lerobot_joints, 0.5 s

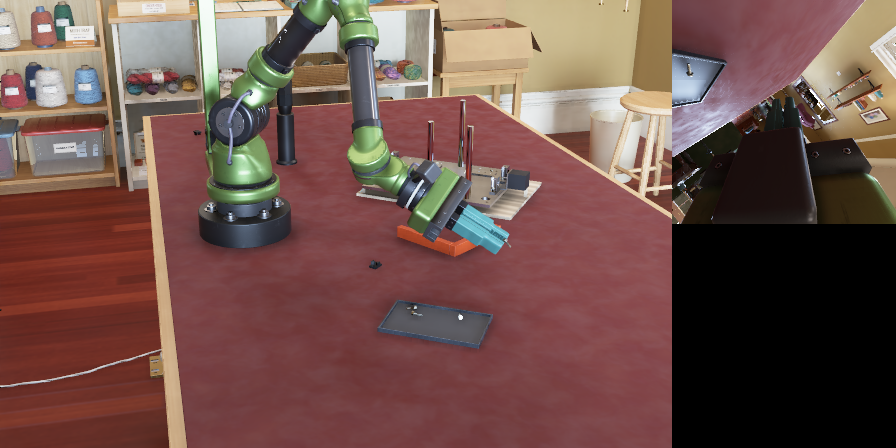R joints 30 34 -38 123 -30 -60 -90, 320 -410 115, 74 -48 -47, 67 55 50, 6. Camera -162 -1522 617, 20 91 -37, 98 -22 -1
{"j1.pos": 29.9, "j2.pos": 34.3, "j3.pos": -37.9, "j4.pos": 123.1, "j5.pos": -30.0, "j6.pos": -60.3, "j7.pos": -89.8, "grip.pos": 6}

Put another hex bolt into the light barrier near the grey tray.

{"j1.pos": 25.8, "j2.pos": 31.3, "j3.pos": -46.5, "j4.pos": 124.9, "j5.pos": -58.2, "j6.pos": -64.9, "j7.pos": -100.7, "grip.pos": 6}
